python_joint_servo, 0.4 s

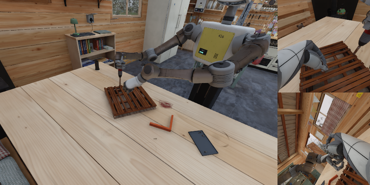R joints 32 36 -2 62 143 -76 -6, 671 -256 249, -33 92 20, 92 26 30, 0, tips 25 83 120, 25 83 98, 6 41 71, -12 35 66. L joints 74 21 -85 77 53 -41 86, 722 -143 113, -17 -41 -89, -98 18 10, 0, tips 19 -47 122, 20 -57 123, 7 -47 74, -11 -45 66. Torso joints 730. Base. Camera 1104 475 605, -50 -65 -57, -83 55 9
right.servo_j([0.558, 0.622, -0.041, 1.073, 2.500, -1.328, -0.112])
right.gripper.move(0.000)
right.move_thumb(0.025, 0.083, 0.120)
right.move_index(0.025, 0.083, 0.098)
right.move_middle(0.006, 0.041, 0.071)
right.move_ring(-0.012, 0.035, 0.066)
left.servo_j([1.296, 0.360, -1.485, 1.336, 0.920, -0.710, 1.503])
left.gripper.move(0.000)
left.move_thumb(0.019, -0.047, 0.122)
left.move_index(0.020, -0.057, 0.123)
left.move_middle(0.007, -0.047, 0.074)
left.move_ring(-0.011, -0.045, 0.066)
torso.move(0.730)
base.move(0.000, 0.000, 0.000)

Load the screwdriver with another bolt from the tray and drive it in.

right.servo_j([0.561, 0.618, -0.040, 1.057, 2.492, -1.339, -0.124])
right.move_thumb(0.028, 0.096, 0.109)
right.move_index(0.025, 0.077, 0.097)
right.move_middle(0.006, 0.042, 0.068)
right.move_ring(-0.012, 0.037, 0.062)
left.move_thumb(0.019, -0.049, 0.121)
left.move_index(0.020, -0.055, 0.122)
left.move_middle(0.006, -0.047, 0.075)
left.move_ring(-0.011, -0.045, 0.067)
